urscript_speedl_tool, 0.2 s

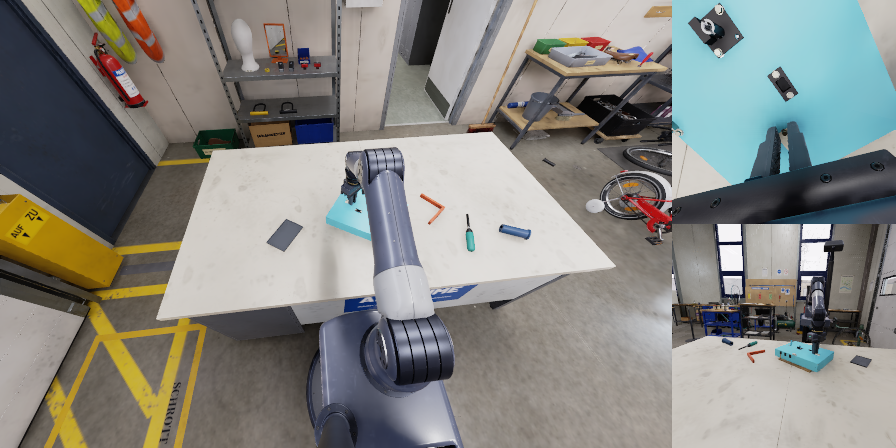R 74 763 682, 0 100 -1, -69 -1 -72, 12. Base. Head -6 54. Camera 843, 0 81 59, 100 0 0

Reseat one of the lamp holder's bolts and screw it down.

speedl(in_tool([-0.003, 0.000, 0.000, -0.01, -0.01, -1.90]), a=5)
rq_move(228)
set_base([0.000, 0.000, 0.00])
set_head([0.00, 0.00])
